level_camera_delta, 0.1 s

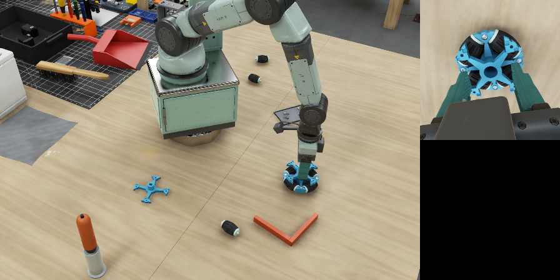R 280 1017 1026, 0 100 0, -15 0 -99, 60. Camera 1082, 0 66 75, 100 0 0

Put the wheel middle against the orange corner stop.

R500513499500501499500
